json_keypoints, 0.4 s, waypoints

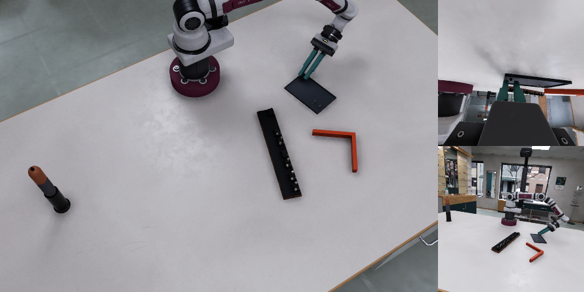R 193 316 22, 25 -78 -57, 95 31 0, 11. Camera 888 -409 1184, -44 25 -86, 50 86 -1
{"arm": {"points": [163.3, 409.9, 90.8, 178.6, 311.6, 22.0, 208.0, 321.0, 21.9]}}

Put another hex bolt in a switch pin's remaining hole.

{"arm": {"points": [175.5, 413.4, 89.2, 182.4, 314.3, 20.2, 210.8, 320.7, 20.1]}}
